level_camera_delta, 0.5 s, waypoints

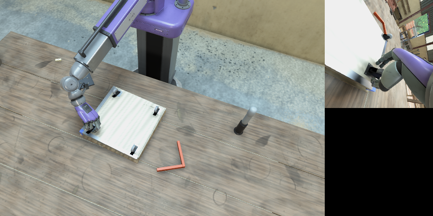R -282 1041 539, -15 95 -28, 85 -2 -52, 42, tips 15 19 121, 24 76 123, 6 76 123, -9 31 78, -18 32 71. Base. Camera 1107, 5 85 53, 100 -5 0

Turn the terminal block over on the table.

R499456501500500500501t500499501i500500500m500500500r500500499l500501499
